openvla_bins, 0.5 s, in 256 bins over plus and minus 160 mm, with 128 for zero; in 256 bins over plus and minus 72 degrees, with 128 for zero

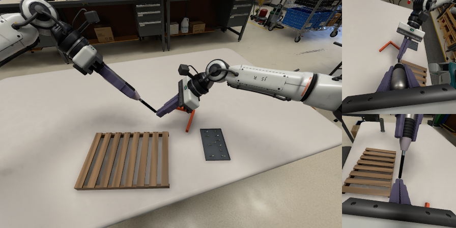R -41 -4 547, -70 47 54, 2 -74 67, 1. L -140 -77 466, 59 55 59, 39 44 -81, 36. Base. Head 1 48. Camera 519, 0 -67 -74

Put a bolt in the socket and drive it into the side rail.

128 129 128 128 128 128 52 128 128 128 128 128 128 52 128 128 128 128 128
